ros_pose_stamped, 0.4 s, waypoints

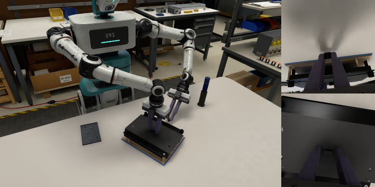R 484 93 66, 0 -1 -100, 89 46 0, 34. L 407 247 28, 35 -62 -70, 87 49 0, 16. Base. Camera 1088 -300 782, -73 38 -57, 44 90 2
right_pose: {position: {x: 0.4843, y: 0.0931, z: 0.0658}, orientation: {x: 0.522, y: 0.853, z: -0.003, w: 0.002}}
right_gripper: {position: 0.0345}
left_pose: {position: {x: 0.4074, y: 0.2468, z: 0.0282}, orientation: {x: 0.464, y: 0.797, z: -0.194, w: 0.335}}
left_gripper: {position: 0.0159}
base: {forward: 0.0000, left: 0.0000, turn_left: 0.000}

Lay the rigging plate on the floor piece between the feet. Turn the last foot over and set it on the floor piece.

right_pose: {position: {x: 0.4758, y: 0.0616, z: 0.1036}, orientation: {x: 0.519, y: 0.855, z: -0.004, w: 0.001}}
left_pose: {position: {x: 0.4106, y: 0.2451, z: 0.0296}, orientation: {x: 0.484, y: 0.837, z: -0.128, w: 0.220}}
left_gripper: {position: 0.0000}
base: {forward: -0.0001, left: 0.0000, turn_left: 0.000}
